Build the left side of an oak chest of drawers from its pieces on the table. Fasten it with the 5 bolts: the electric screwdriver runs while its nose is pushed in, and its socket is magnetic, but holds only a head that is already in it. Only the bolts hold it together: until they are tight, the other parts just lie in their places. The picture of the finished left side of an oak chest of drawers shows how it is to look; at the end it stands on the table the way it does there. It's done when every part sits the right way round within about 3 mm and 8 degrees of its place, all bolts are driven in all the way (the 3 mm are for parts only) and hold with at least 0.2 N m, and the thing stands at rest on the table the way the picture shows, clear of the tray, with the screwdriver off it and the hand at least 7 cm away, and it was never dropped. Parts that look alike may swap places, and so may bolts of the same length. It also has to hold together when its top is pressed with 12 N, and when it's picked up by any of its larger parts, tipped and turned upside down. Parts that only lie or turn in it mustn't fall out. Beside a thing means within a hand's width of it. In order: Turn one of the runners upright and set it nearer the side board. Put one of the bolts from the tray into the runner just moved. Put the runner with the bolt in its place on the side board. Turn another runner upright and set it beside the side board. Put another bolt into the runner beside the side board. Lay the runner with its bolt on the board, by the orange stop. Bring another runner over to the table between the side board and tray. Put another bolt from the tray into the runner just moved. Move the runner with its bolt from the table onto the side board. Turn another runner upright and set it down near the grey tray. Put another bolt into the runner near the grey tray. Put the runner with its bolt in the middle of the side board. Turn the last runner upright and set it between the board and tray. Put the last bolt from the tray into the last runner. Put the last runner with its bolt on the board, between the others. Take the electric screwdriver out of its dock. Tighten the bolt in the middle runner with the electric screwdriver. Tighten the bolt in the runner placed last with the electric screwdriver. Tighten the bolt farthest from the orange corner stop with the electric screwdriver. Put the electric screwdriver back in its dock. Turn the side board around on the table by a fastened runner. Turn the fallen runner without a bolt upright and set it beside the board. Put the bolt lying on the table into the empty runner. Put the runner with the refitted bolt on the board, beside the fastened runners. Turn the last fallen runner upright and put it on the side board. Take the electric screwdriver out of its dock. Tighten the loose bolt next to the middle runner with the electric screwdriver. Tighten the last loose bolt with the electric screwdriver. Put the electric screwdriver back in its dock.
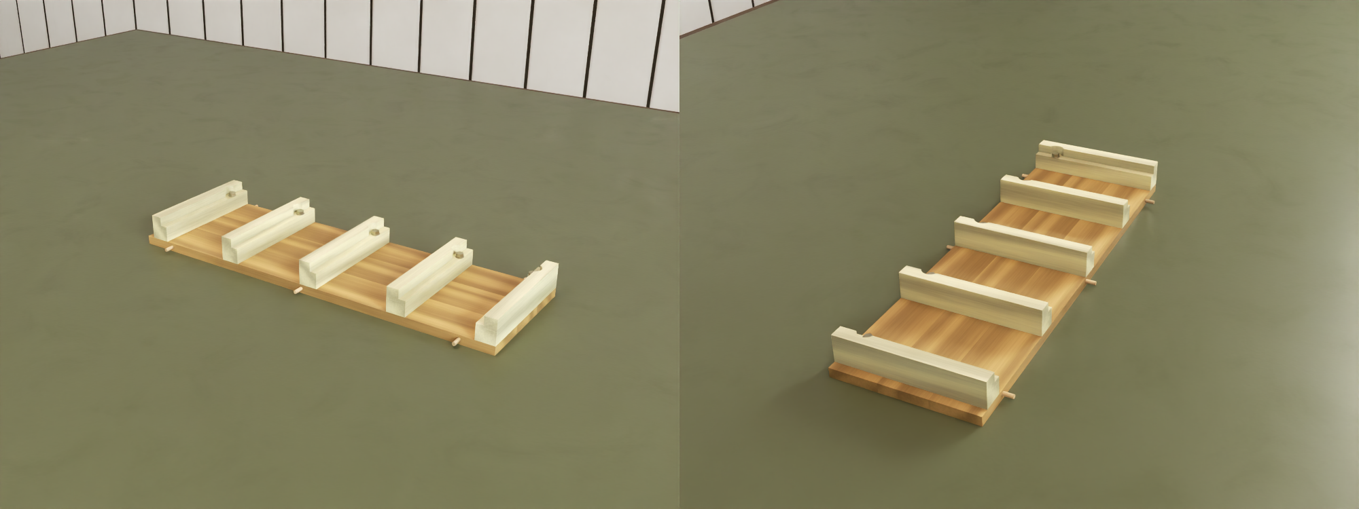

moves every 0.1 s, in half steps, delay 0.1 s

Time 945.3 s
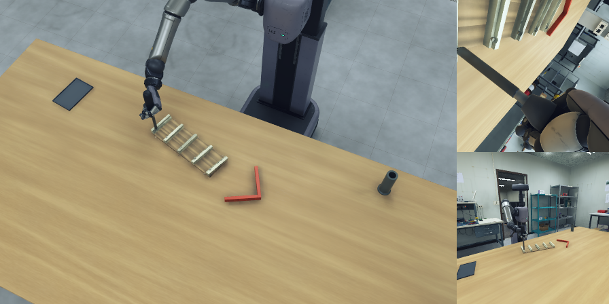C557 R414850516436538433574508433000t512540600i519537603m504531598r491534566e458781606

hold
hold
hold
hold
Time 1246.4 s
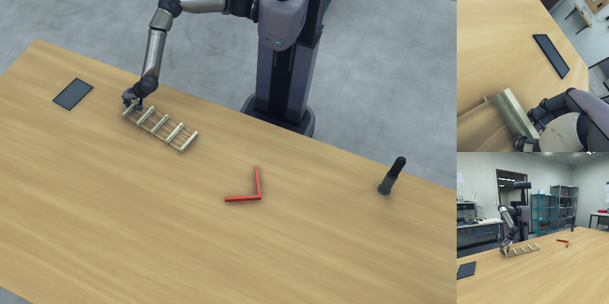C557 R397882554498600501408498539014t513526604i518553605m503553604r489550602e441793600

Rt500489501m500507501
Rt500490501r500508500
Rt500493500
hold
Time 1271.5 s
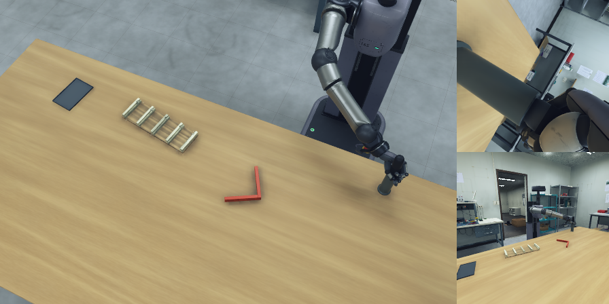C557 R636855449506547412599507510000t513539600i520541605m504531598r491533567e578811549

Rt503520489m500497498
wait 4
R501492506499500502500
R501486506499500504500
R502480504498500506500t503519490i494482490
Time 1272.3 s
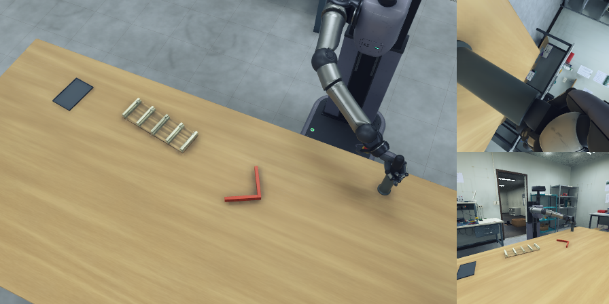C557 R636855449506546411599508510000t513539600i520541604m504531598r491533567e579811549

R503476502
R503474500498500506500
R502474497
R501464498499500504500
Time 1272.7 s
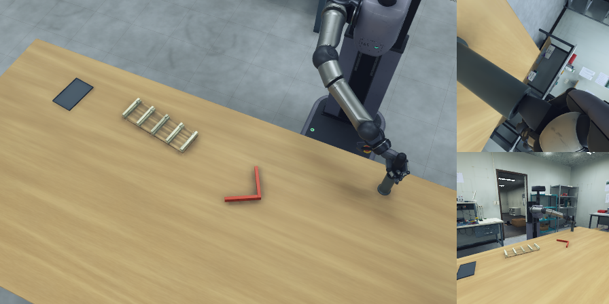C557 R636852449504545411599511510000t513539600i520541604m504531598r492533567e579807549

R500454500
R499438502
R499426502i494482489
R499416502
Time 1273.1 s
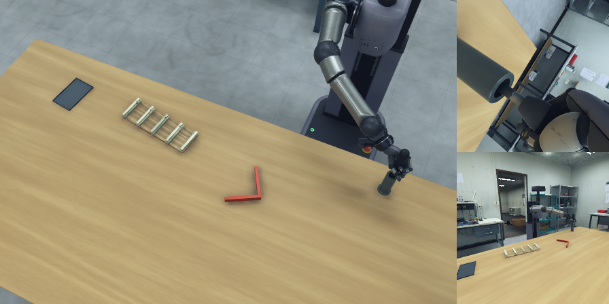C557 R636843449504545411599512510000t513539600i520540604m504531598r492533567e579801549

R499412502
R499412502i494481490m499496498
R500418503
R500432503
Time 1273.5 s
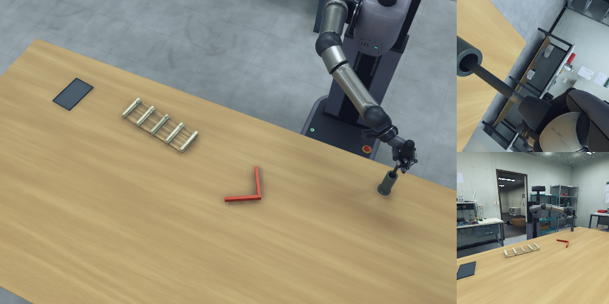C557 R636830449504545411599512510000t513539600i520541605m504530598r492533567e580792551

R502448501i493479488
R502466501i493480489
Rt502519491
hold
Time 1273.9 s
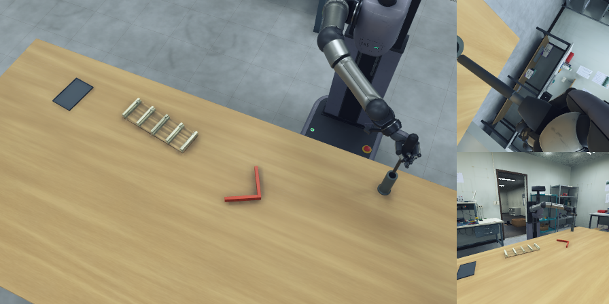C557 R636823449504545411599512510000t513539600i520541605m504530598r492533567e581789551

Ri493481489
hold
hold
Rt503520490i493481489
hold
hold
hold
hold
Rt503519491
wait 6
Ri493480488
hold
hold
hold
hold
Ri493479488
hold
Rt503518491i493480488
hold
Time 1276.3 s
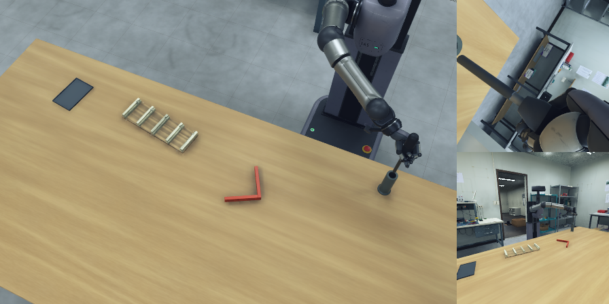C557 R636823449504545411599512510000t513539600i520540604m504529598r491533567e581789551

Rt502518492
hold
hold
Rm500498498
Rt503519491
hold
hold
Rt503518492
hold
hold
hold
hold
hold
Ri493480488
hold
hold
hold
Rt503517492
hold
hold
hold
Rt502517493
Ri493479487
hold
hold
Rt503518492
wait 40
R498496506500502500500
R487490510500506500500
R470484517500512500500
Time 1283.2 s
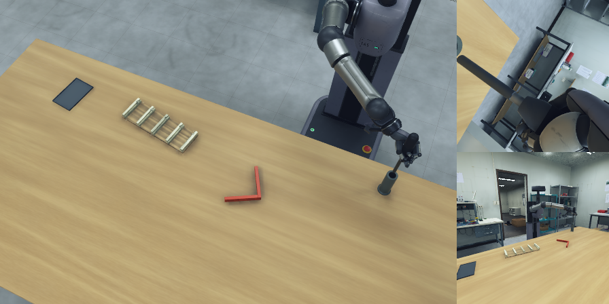C557 R635823449503545411599512509000t512538601i519539604m504529598r491533567e580788552

R448482526500518500500
R428484536500522500500
R406490545501526498500
R389496552503528500500
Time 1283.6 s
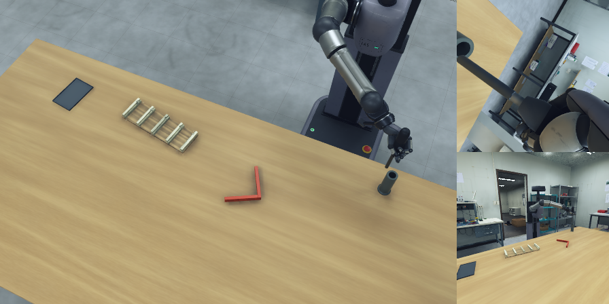C557 R622821455492545411599511496000t512538601i519539604m504529598r491533567e574779558

R378502559503528500500
R376506562503528500500
R374508561500528500500
R374510558500528500500
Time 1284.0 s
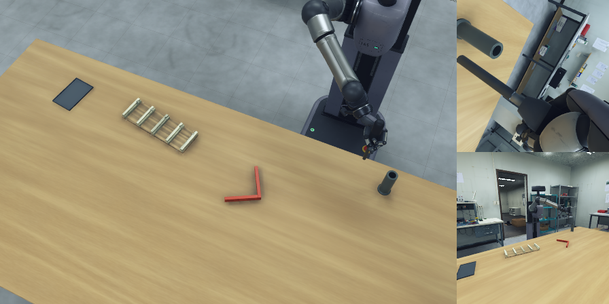C557 R604822463480545413598511483000t512538601i519539604m504529598r491533567e564771568

R374510555500528500500
R372510554502526501500
R371510556502526501500
R368512556503526500500
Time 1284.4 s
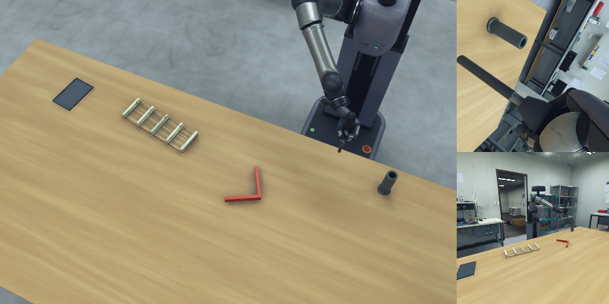C557 R582824472467545417594511468000t512538601i519539604m504529598r491533567e556767579

R368514556503526500500e448506566
R369514555501526498500i493479487
R371518556500526500500
R374520555500526500500
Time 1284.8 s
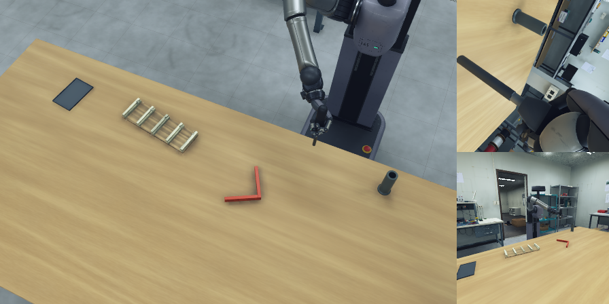C557 R559827481455545423589510455000t512538601i519539604m504529598r491533567e548769590

R374522558502526501500
R373520560502526501500
R372520557502526501500
R371518556500526500500
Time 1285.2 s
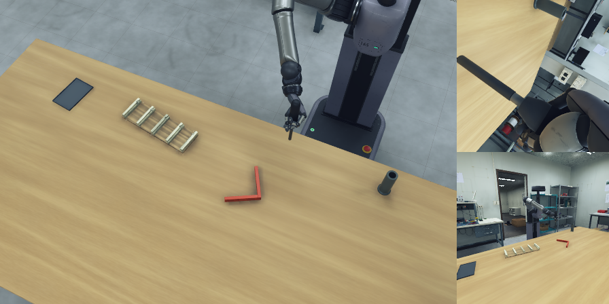C557 R535831492443545431580511441000t512538601i519539604m504529598r491533567e542772600

R371520556500526500500
R372522557500526500500
R375522557502528501500
R378522556502528501500
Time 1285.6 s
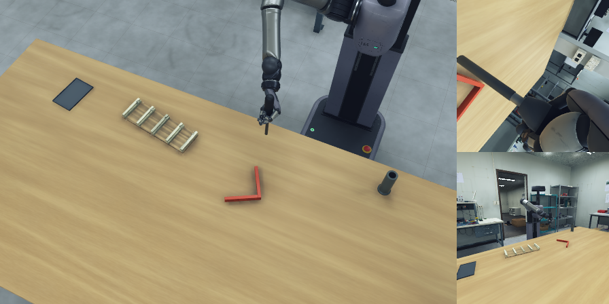C557 R513835502434545440571511430000t512538601i519539604m504529598r491533566e537777608

R375522554500528500500
R373524553500528500500
R375526554500528500500
R382526551500526500500
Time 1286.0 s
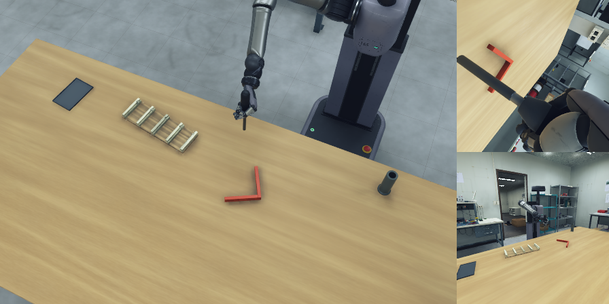C557 R494839510426545449561510421000t512538601i519539604m504529598r491533566e534783613

R394526548500526500500
R405524544500524500500
R420522537500522500500
R433520530500520500500
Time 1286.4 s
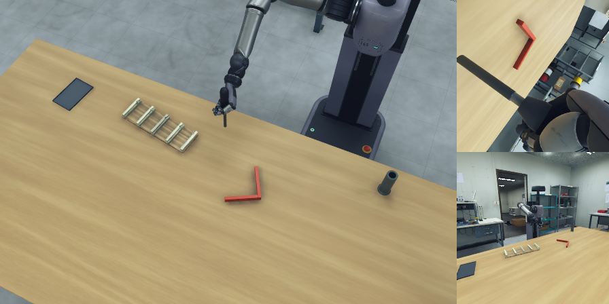C557 R477843517420545460549510414000t512538601i519539604m504529598r491533566e532789614

R449520522500518500500
R464518515500516500500
R481510508
hold
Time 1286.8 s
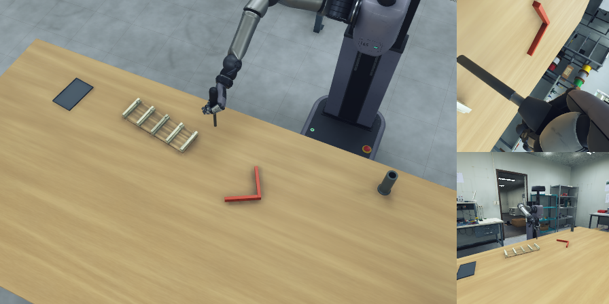C557 R469847521417545467541510409000t512538601i519539604m504529598r491533566e531791613

R500498503
hold
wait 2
B500499500
B500492500
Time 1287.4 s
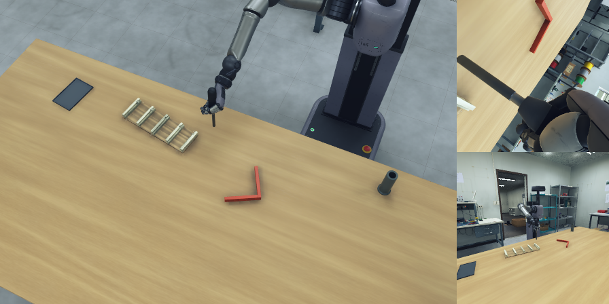C557 R469847521417545468541510409000t512538601i519539604m504529598r491533566e531791613

B500480500
B500467500
B500456500
B500447500
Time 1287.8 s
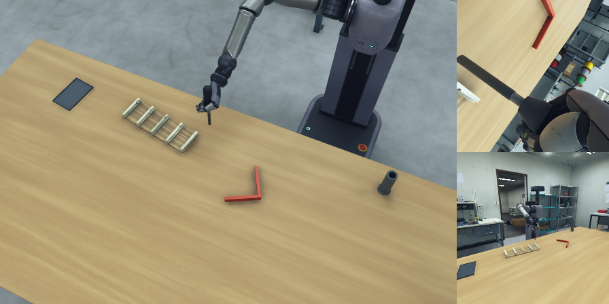C557 R460847525417545468541510409000t512538601i519539604m504529598r491533566e520792618

B499440500
B499437500
B500437500
B500440500
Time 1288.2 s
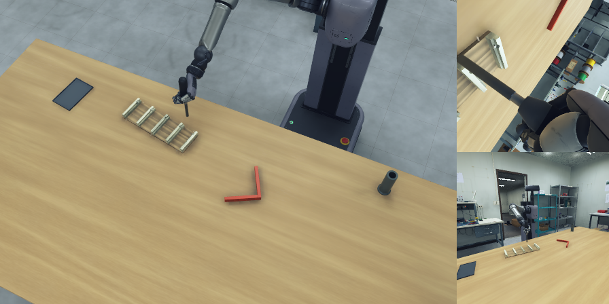C557 R436847536417545467541510409000t512538601i519539604m504529598r491533566e495792629

B500446500
B500454500
B500464500
B500477500
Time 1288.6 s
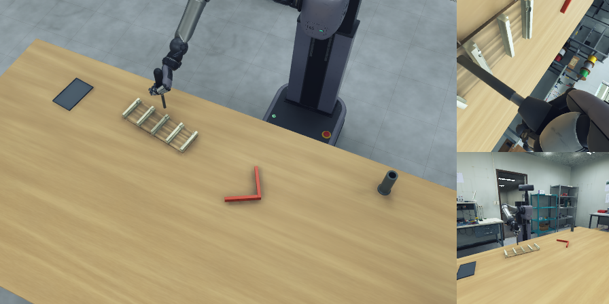C557 R416847546417545467541510409000t512538601i519539604m504529598r491533566e477791638

B500490500
hold
hold
hold
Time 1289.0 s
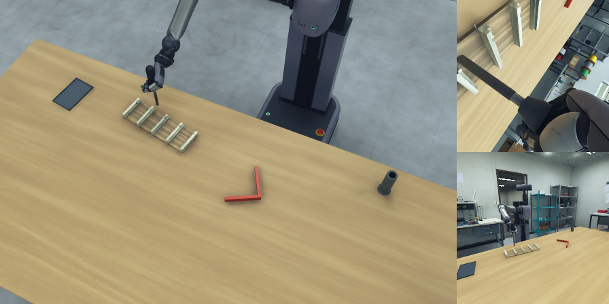C557 R413847547417545467541510409000t512538601i519539604m504529598r491533566e475791639

hold
hold
hold
hold
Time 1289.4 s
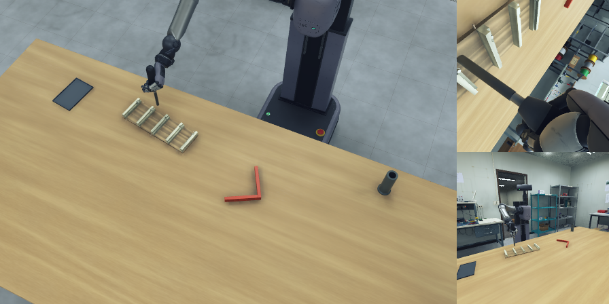C557 R412847547417545467541510409000t512538601i519539604m504529598r491533566e475791639

hold
hold
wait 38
R501496498
R493498492
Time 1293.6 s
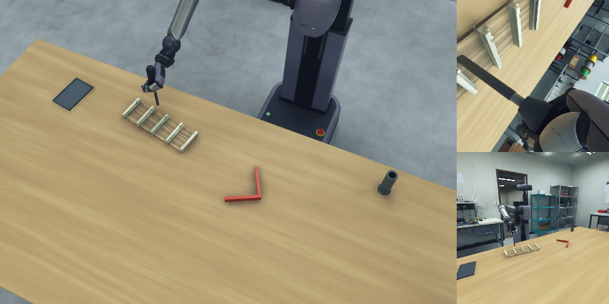C557 R412847547417545467541510409000t512538601i519539604m504529598r491533566e474791639

R484500485
R476502482498500499500
R473504482
R480504487
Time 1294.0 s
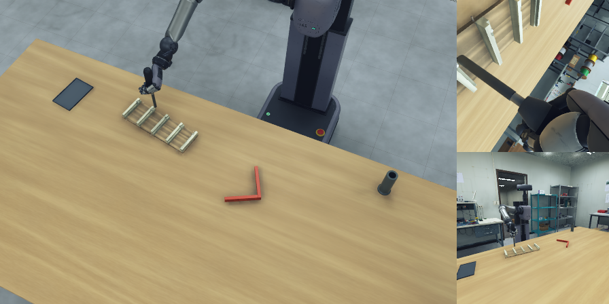C557 R409848544417545467541510409000t512538601i519539604m504529598r491533566e474796636

R486504492
hold
hold
hold
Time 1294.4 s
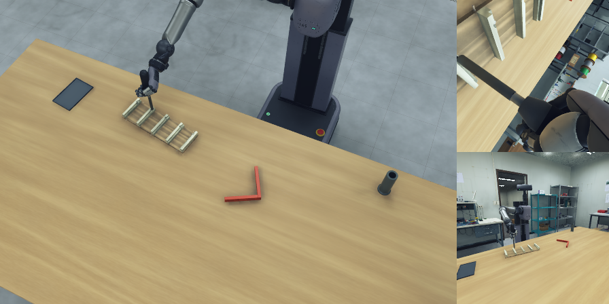C557 R407849543417545467541509409000t512538601i519539604m504529598r491533566e473799635

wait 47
R502496501
R500496503
R499498504
R500500503
hold
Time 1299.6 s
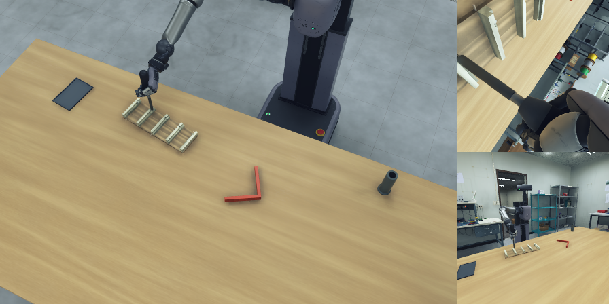C557 R406849543417545467541509409000t512538601i519539604m504529598r491533566e473799635

R502500501
R503500502
hold
R504498501
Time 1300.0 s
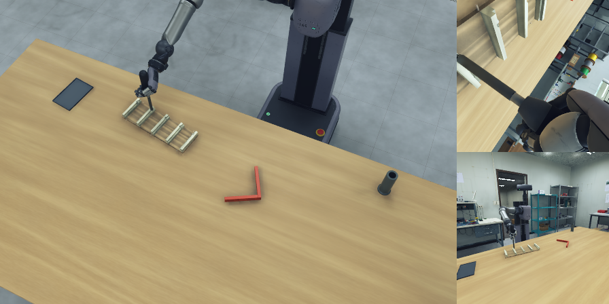C557 R406850543417545467541509409000t512538601i519539604m504529598r491533566e473800635

hold
hold
hold
hold
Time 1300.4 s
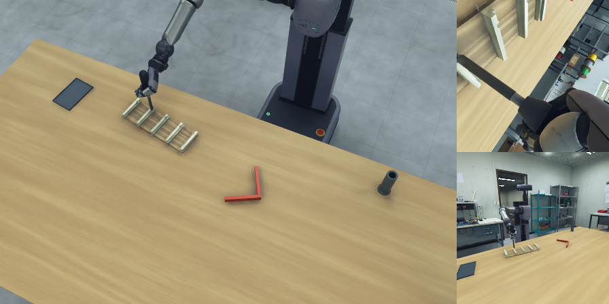C557 R406850543417545467541509409000t512538601i519539604m504529598r491533566e473800635

Rt503517492
hold
hold
hold
hold
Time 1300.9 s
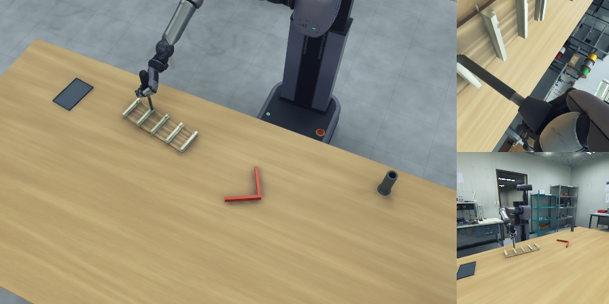C557 R406850543417545467541509409000t512539600i519539604m504529598r491533566e473800635

hold
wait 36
R502496501
R502492501
R502490501
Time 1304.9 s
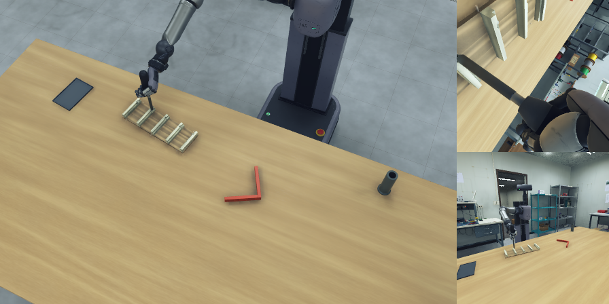C557 R406850543417545467541509409000t512539600i519539604m504529598r491533566e473800635

R504490501499496502500i493479486
R508492496500486500500
R509494494500474500500i493478486
R506494495500464500500
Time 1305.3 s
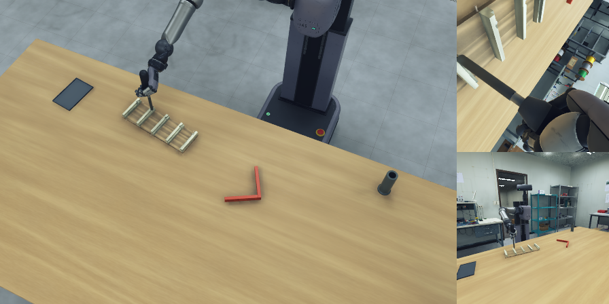C557 R407849542419545462547509412000t512539600i519538603m504529597r491533566e473803637

R505492496500460500500
R504492498500458500500i493480487
R508492496499458502500
R511494496497466500500
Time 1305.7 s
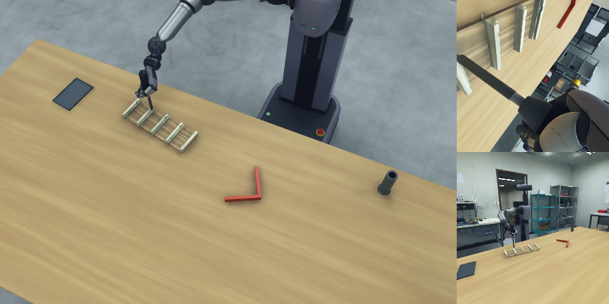C557 R408849541431545443567510427000t512539600i519538603m504529597r491533566e472811636

Ri493480487
R506496499
hold
hold
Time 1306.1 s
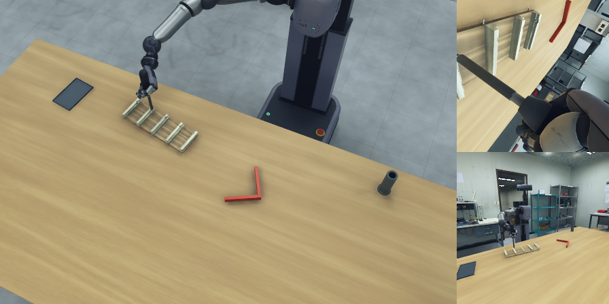C557 R408849540435544438572509431000t512539600i519538603m504529597r491533566e473813634

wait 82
R502496501
R500498500
hold
R502500501
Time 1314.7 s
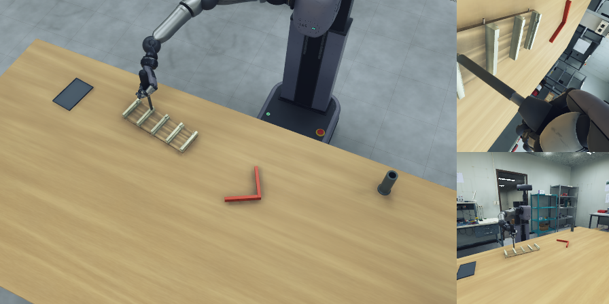C557 R408849540435544438572509431000t512539600i519538603m504529597r491533566e473813633

hold
hold
R502498501
hold
R504498501
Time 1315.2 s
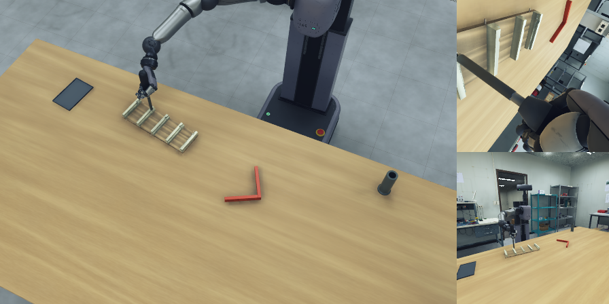C557 R408850540435544438572509431000t512539600i519538603m504529597r491533566e473813633

hold
hold
hold
hold
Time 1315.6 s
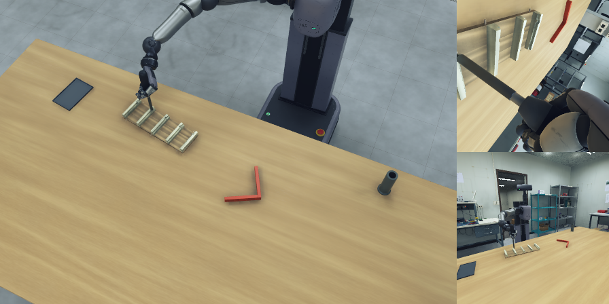C557 R408850540435544438572509431000t512539600i519538603m504529597r491533566e473813633

hold
hold
hold
hold
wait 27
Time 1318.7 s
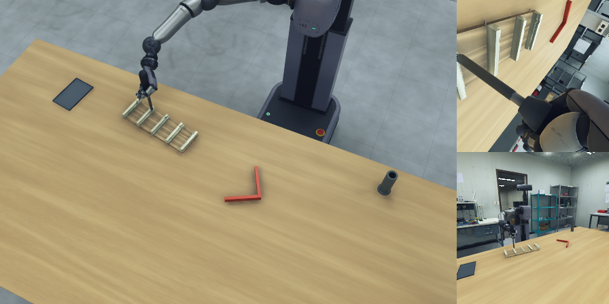C557 R408850540435544438572509431000t512539600i519538603m504529597r491533566e473813633

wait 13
R502496501
R503494500
R503492500
R502490501500504500500
R502490504500514500500
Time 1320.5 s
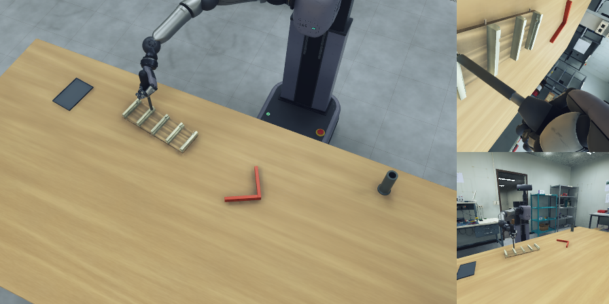C557 R408850540435544438572509431000t512539600i519538603m504529597r491533566e473813633

R500492507502526501500
R501494508502534501500
R501494508500536500500
R501494508500536500500
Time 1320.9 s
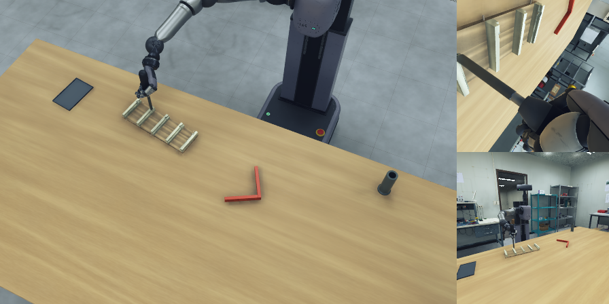C557 R407849541427544448561510421000t512539600i519538603m504529597r491533566e472810637

R501494506498534499500
R501494506500524500500
R502494504500514500500
hold
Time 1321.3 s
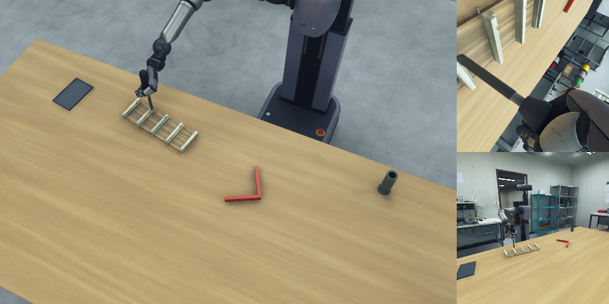C557 R406849543419544461547509412000t512539600i519538603m504529597r491533566e473804637

hold
R502496501
hold
hold
hold
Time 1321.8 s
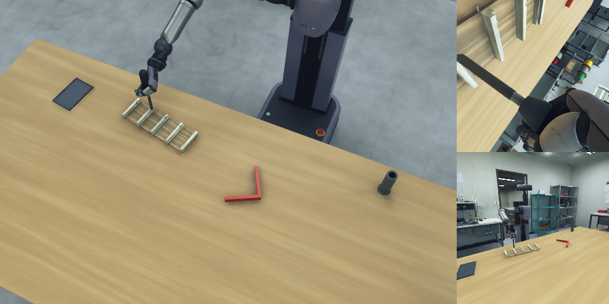C557 R406849543418544463546509411000t512539600i519538603m504529597r491533566e473803637

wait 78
R506500499501506498500
R504500501501512498500
R502498504500514500500i493480487
R499496504
